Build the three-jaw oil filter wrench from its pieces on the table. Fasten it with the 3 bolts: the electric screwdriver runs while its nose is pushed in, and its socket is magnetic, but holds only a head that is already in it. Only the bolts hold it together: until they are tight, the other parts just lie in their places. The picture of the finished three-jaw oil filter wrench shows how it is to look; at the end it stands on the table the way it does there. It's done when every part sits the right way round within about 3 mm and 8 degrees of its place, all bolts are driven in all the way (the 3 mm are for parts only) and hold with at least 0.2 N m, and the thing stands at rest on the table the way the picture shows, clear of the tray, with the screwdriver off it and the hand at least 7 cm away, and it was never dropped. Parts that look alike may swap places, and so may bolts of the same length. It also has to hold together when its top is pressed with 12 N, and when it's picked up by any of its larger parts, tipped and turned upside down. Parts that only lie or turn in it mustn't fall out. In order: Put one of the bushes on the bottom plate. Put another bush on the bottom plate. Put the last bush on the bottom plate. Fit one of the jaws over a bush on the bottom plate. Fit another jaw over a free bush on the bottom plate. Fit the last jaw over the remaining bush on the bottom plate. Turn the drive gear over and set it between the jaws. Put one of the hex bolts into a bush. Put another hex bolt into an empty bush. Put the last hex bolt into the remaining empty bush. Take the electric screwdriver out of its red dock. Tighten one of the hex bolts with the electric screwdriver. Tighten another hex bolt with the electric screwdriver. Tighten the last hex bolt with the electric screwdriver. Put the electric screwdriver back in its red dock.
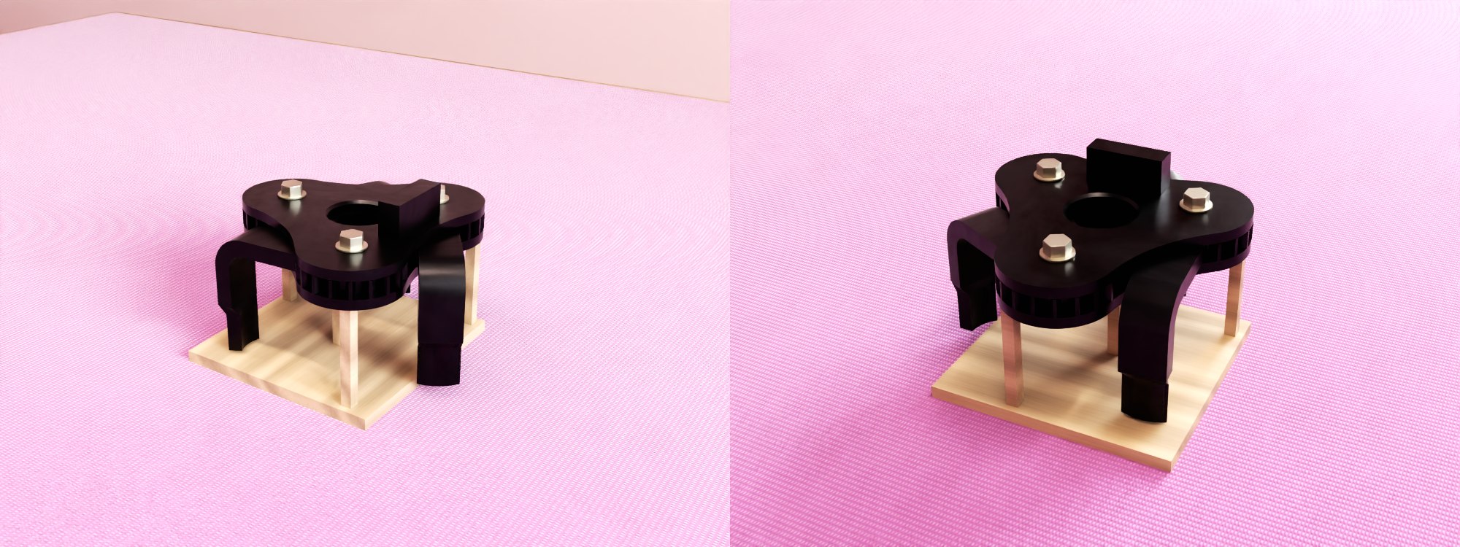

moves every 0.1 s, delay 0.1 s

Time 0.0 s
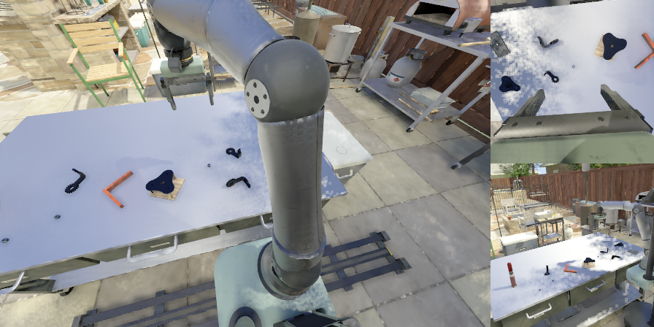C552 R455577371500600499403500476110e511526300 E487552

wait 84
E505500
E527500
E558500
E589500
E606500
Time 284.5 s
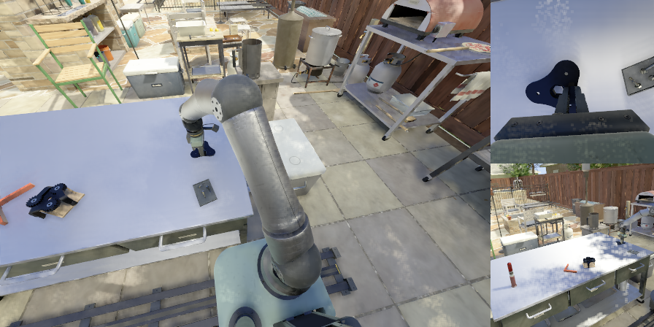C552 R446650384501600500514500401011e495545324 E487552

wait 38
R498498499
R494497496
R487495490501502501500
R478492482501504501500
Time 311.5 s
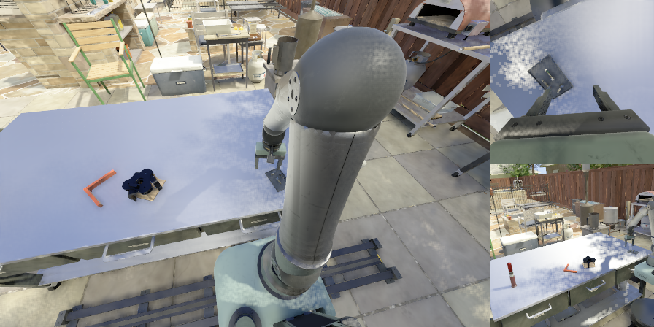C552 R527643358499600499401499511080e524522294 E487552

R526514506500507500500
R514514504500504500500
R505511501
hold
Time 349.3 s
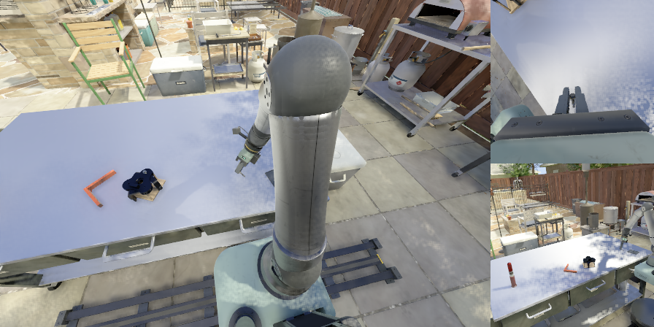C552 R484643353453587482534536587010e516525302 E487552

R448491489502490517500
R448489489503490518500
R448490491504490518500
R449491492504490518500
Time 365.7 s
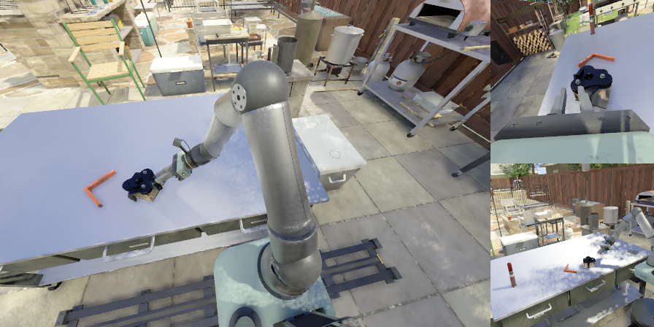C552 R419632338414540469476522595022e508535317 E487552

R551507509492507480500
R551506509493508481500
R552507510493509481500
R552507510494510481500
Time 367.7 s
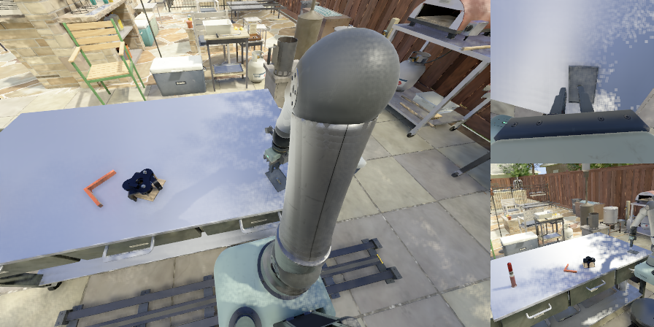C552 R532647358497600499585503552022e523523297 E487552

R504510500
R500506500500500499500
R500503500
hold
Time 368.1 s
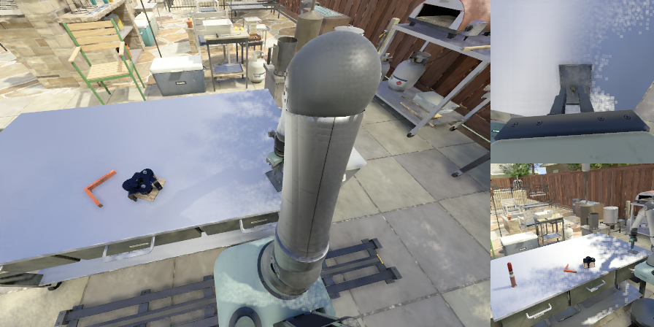C552 R534651358500600500586500551022e523524299 E487552

hold
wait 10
R500501500
R500503500
R500506500500501500500
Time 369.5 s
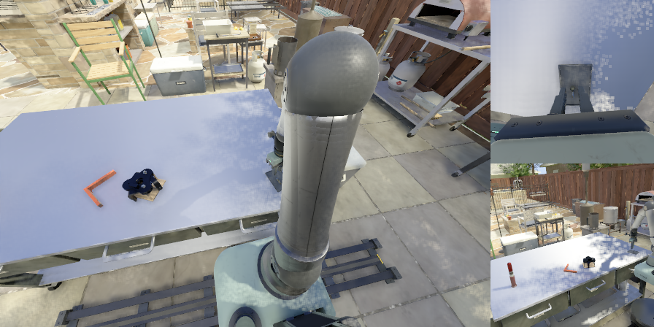C552 R534651358500600500586500551022e522524300 E487552

R500510499500502500500
R500514499500502500500
R500515499
R500514499500501500500
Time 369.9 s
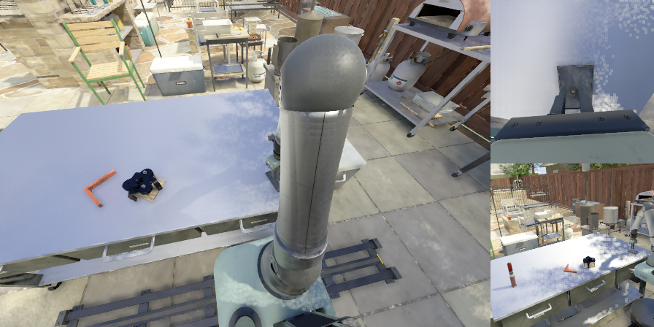C552 R534657358500600499587500549022e522526304 E487552

R500511500
R500508500
R500505500
hold
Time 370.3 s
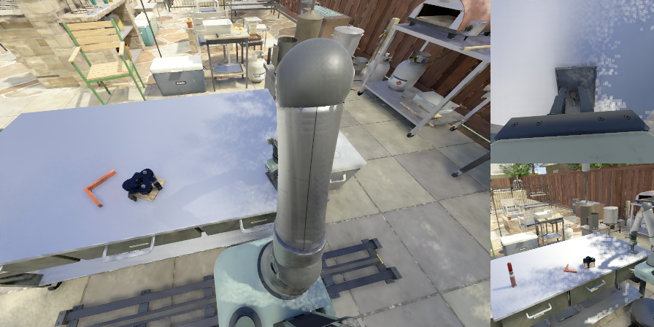C552 R534661358500600499588500548022e521527308 E487552

R500501500
hold
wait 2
R501500500500500500478
hold
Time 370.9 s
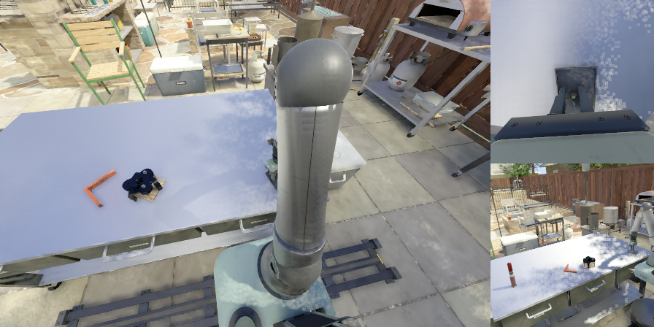C552 R534661358500600499588500548017e521527308 E487552

R500500500
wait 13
R500499500
R500496500
R500491500
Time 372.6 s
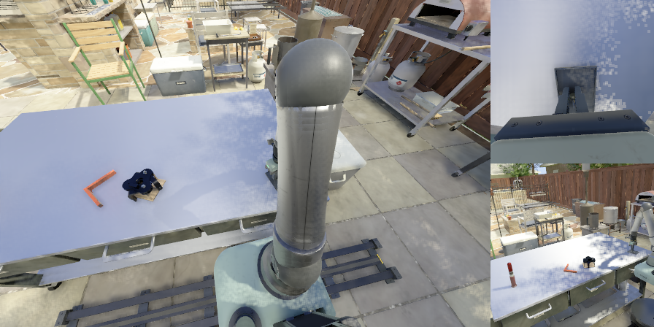C552 R534661358500600499588500548010e521527307 E487552

R500484500
R501478500500498499500
R500477501500492497500
R499480502499486495500
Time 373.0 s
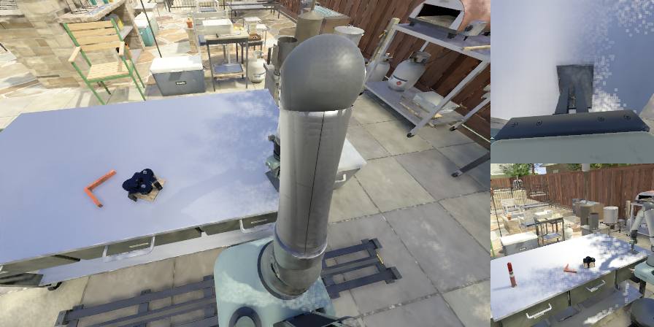C552 R535653358501600500586499551010e522524300 E487552

R499486502498480493500
R500490502497475492500
R500492503496473491500
R500493504495472490500
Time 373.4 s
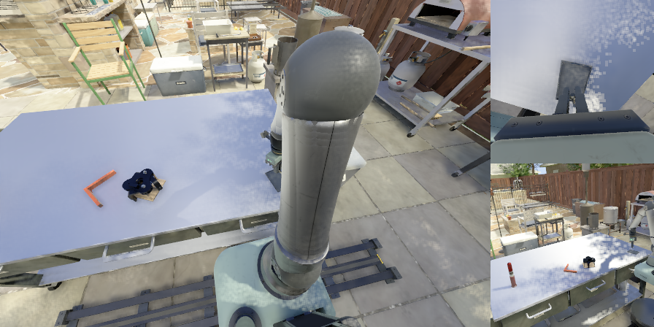C552 R534647359512599499565493576010e520523296 E487552

R500494503494472490500
R501494502493473491500
R501494503492473491500
R501494503491473491500
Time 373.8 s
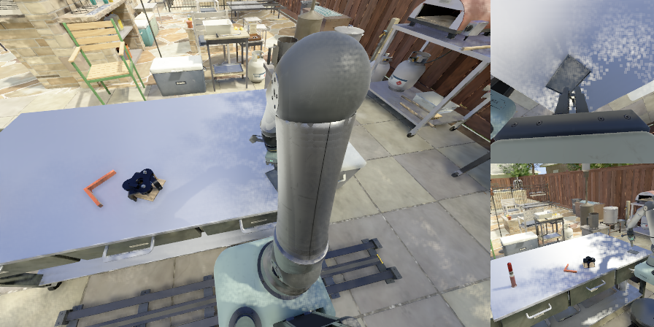C552 R534644360527596498526495596010e518523297 E487552

R500494502489473491500
R500493502489474491500
R500493503488474491500
R500493503487474491500
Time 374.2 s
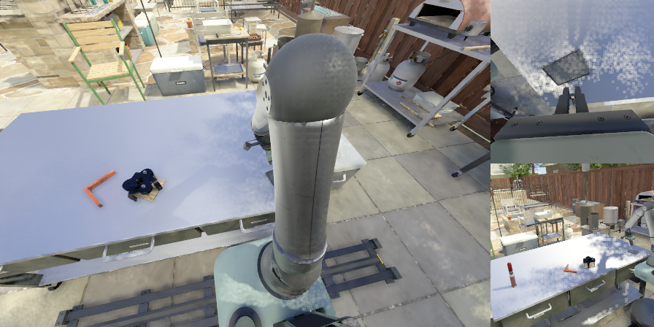C552 R534641361541591497485510598010e515524298 E487552

R500493503486475491500
R500492502485476491500
R501492502484476491500
R501492503483477491500
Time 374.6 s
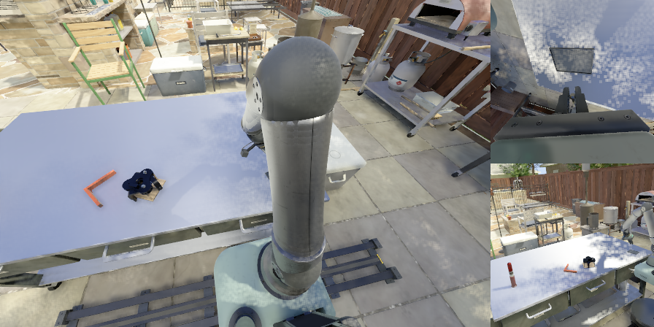C552 R535638362555584496452535581010e513525300 E487552

R499492503482478491500
R499492503481478491500
R499492503481479492500
R499492503480480492500
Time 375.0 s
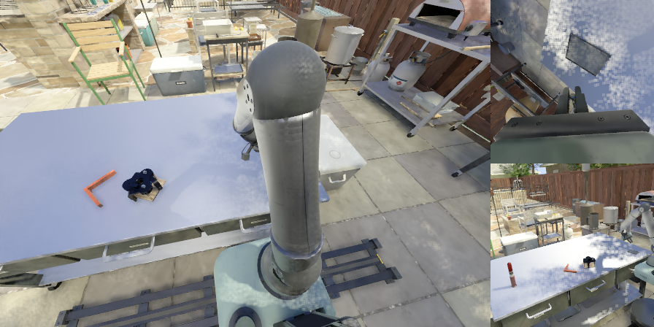C552 R534634363567574495436561547010e510527303 E487552

R499492503479480492500
R500492503478481491500
R500492503477482491500
R499492502477483492500
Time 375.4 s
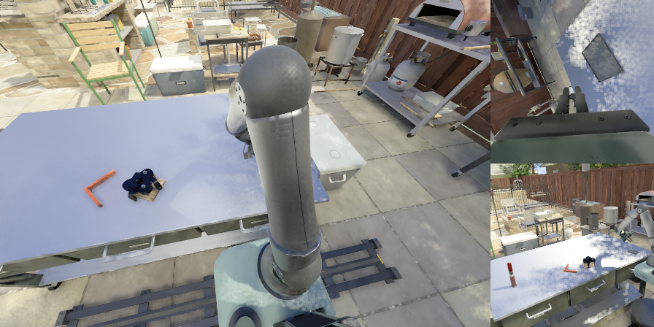C552 R534630364578563494437578504010e507529307 E487552

R500491502476483492500
R500491503476484492500
R499491503475486492500
R499491503475487492500
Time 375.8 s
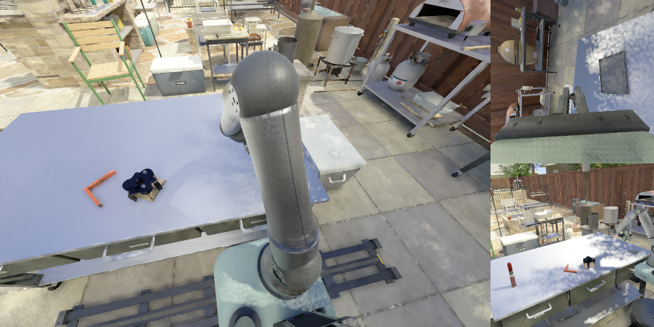C552 R534626365586550494451578460010e504532310 E487552

R499492503474487492500
R499492503473488492500
R499491503473489492500
R500491502473490492500
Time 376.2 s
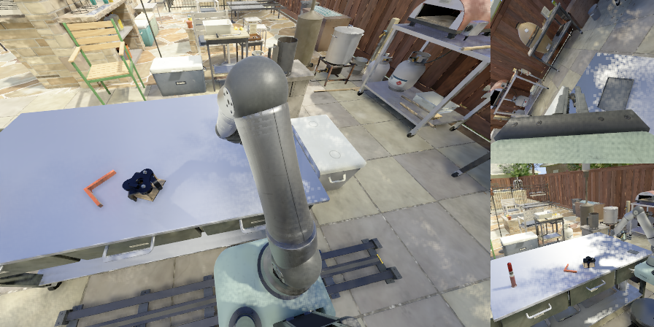C552 R534622367593536493471559424010e502535314 E487552

R499491502473491492500
R499492503473493492500
R499493503475494493500
R499493503478495494500
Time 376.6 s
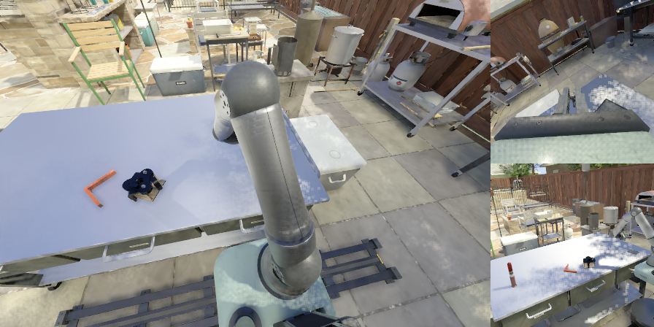C552 R534618368597522493487525404010e500538318 E487552

R499494501484497495500
R499497501490498497500
hold
hold
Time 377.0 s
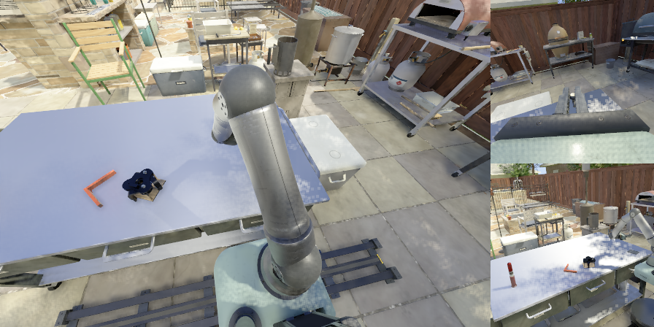C552 R533616368599515493493504400010e499539319 E487552

R500500500
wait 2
B501502500
B501506500
B500513500
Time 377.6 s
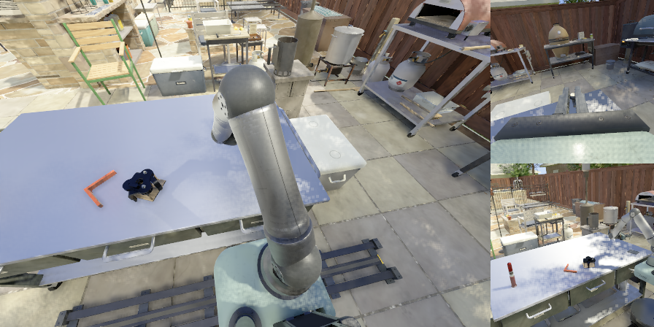C552 R533616368599515493493504400010e499539319 E487552

B500521500
B501528500
B502534500
B502540499
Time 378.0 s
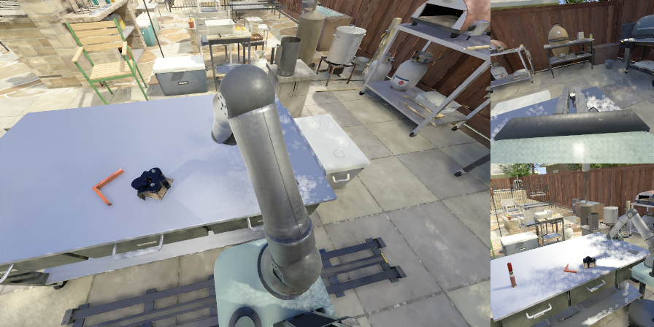C552 R533616368599515493493504400010e499539319 E487552

B502545499
B502550500
B502555500
B502560500
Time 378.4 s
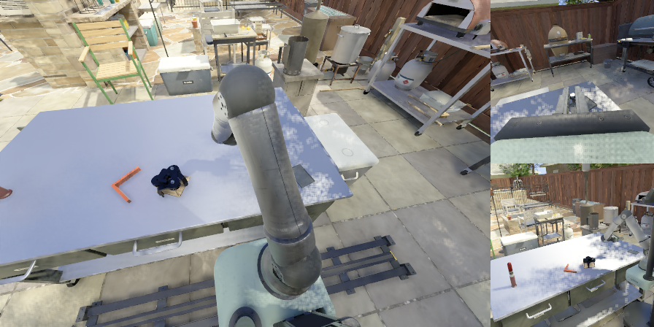C552 R533616368599515493493504400010e499539319 E487552

B502563499
B503566499
B503568500
B502570500
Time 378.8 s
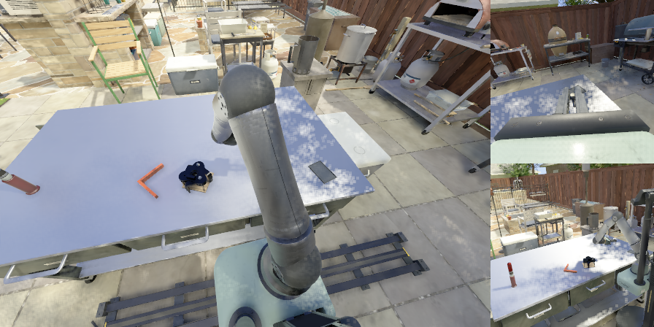C552 R533616368599515493493504400010e499539319 E487552

B502571499
B503571499
B503570500
B502568500
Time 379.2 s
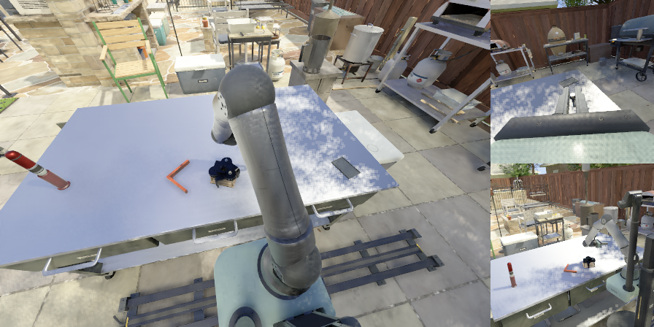C552 R533616368599515493493504400010e499539319 E487552

B502566499
B502564499
B502562500
B502558500
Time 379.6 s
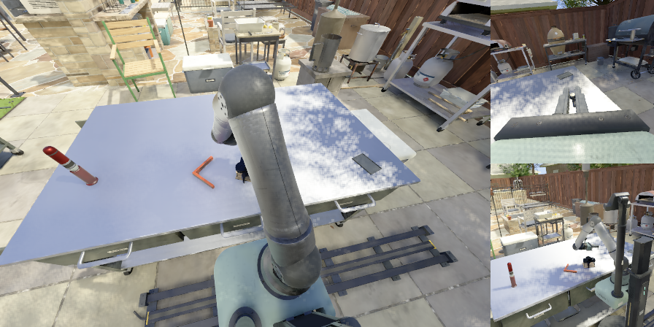C552 R533616368599515493493504400010e499539319 E487552

B502553499
B502548499
B501542500
B501536500
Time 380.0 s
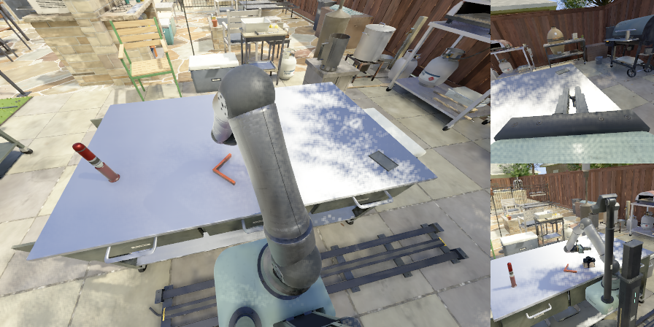C552 R533616368599515493493504400010e500539319 E487552

B501530500
B501524500
B501518500
B500511500
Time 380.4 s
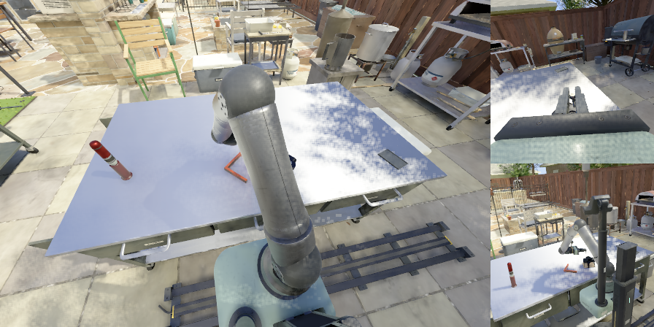C552 R533616368599515493493504400010e499539319 E487552

hold
hold
hold
hold
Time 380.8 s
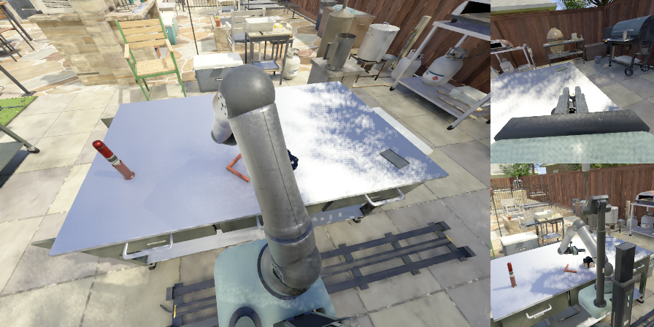C552 R533616368599515493493504400010e499539319 E487552

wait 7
R500501500
R501506500
R502513500
R504521502
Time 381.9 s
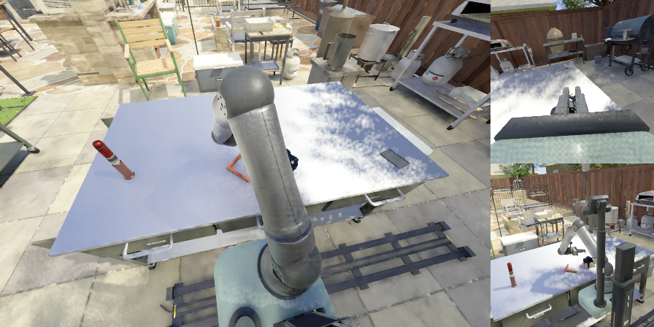C552 R533619368599515493493504400010e499540320 E487552

R505526502
R505527501500499500500
R503523500
R501516500
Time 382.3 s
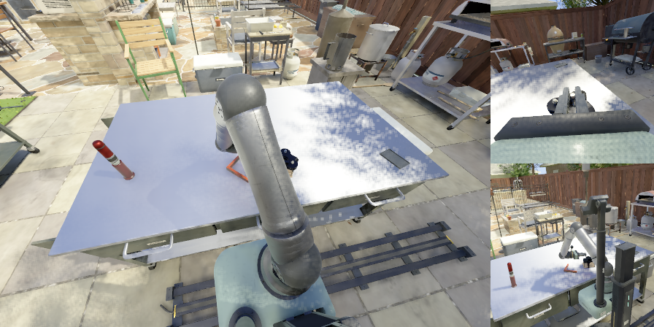C552 R535630369599514494493504400010e496546326 E487552

R500508500
R500503500
hold
hold
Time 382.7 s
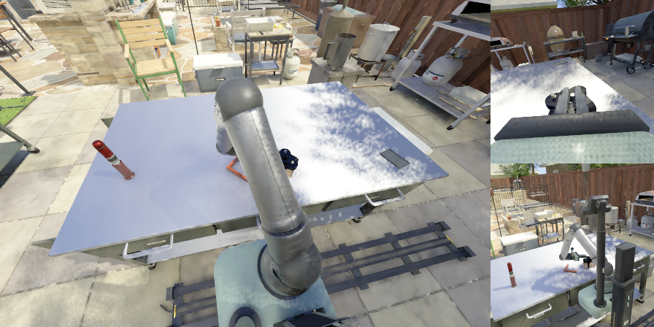C552 R535632369599514494493504400010e495547327 E487552

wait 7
R499501499
R498503499
R498504499
R500504500
R500503500
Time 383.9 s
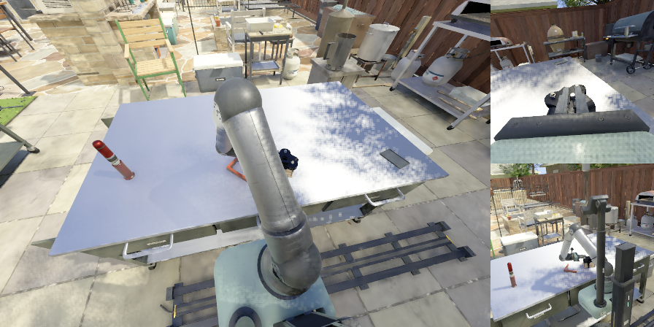C552 R535633369599514494494504400010e495548328 E487552

R500503500
R500504500
R500500500500500500500
hold
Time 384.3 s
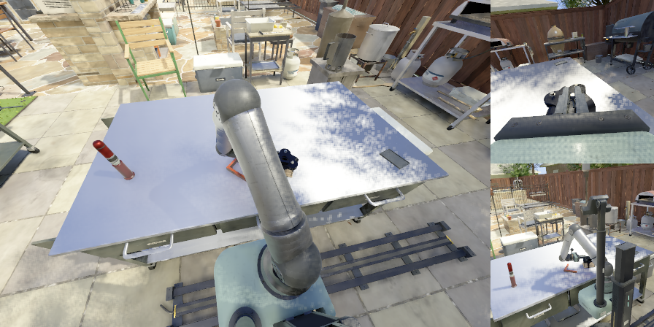C552 R535634369599513494493504400010e494549329 E487552

hold
hold
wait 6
R500498501
R500497501
